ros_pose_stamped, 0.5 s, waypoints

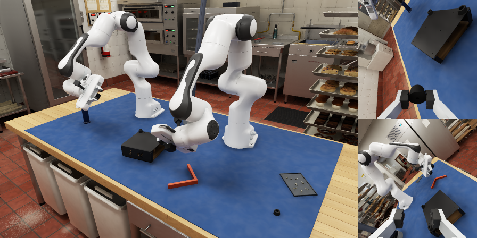R 515 -217 308, 0 100 0, 71 0 -71, 38. L 526 222 175, 0 -89 -46, -64 35 -68, 23. Camera 1257 891 717, -72 -57 -40, -61 79 -3
right_pose: {position: {x: 0.5151, y: -0.2171, z: 0.3080}, orientation: {x: -0.652, y: -0.271, z: -0.271, w: 0.654}}
right_gripper: {position: 0.0380}
left_pose: {position: {x: 0.5256, y: 0.2217, z: 0.1747}, orientation: {x: 0.292, y: -0.802, z: 0.490, w: 0.179}}
left_gripper: {position: 0.0230}

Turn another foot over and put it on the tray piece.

right_pose: {position: {x: 0.5059, y: -0.1277, z: 0.2551}, orientation: {x: -0.653, y: -0.270, z: -0.271, w: 0.654}}
left_pose: {position: {x: 0.5083, y: 0.1147, z: 0.2049}, orientation: {x: 0.281, y: -0.711, z: 0.599, w: 0.236}}
left_gripper: {position: 0.0164}
